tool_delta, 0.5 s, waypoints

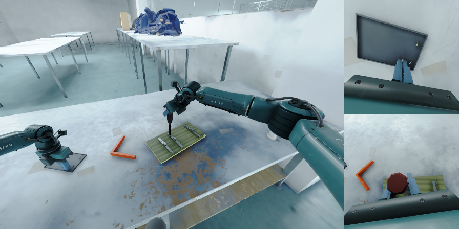R -21 369 549, -45 77 46, 71 -1 71, 30. L -483 534 348, 0 100 0, 99 0 -14, 2. Base. Camera 1309, 0 57 82, 100 0 0

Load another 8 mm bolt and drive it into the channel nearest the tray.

R483497484498518499471 L506518462493505509498 B500500500
